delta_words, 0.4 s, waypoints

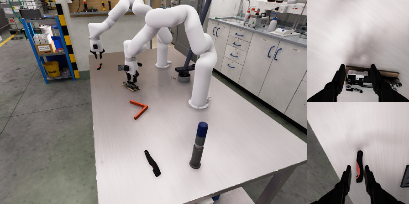R -505 560 1579, 0 100 0, 100 0 7, 30. L -162 604 1210, 1 100 1, 77 0 -64, 54. Camera 645, 0 56 83, 100 0 0

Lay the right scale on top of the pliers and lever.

R right 0 L right 1 up 35 away 1
